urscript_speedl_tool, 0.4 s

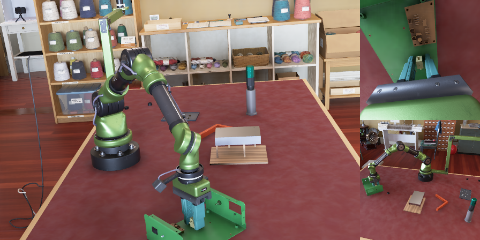R -18 664 1073, 0 100 -1, -64 1 77, 28. Camera 680, -3 34 94, 100 8 0

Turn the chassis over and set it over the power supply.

speedl(in_tool([0.000, 0.000, -0.001, 0.00, 0.00, 0.00]), a=5)
rq_move(254)
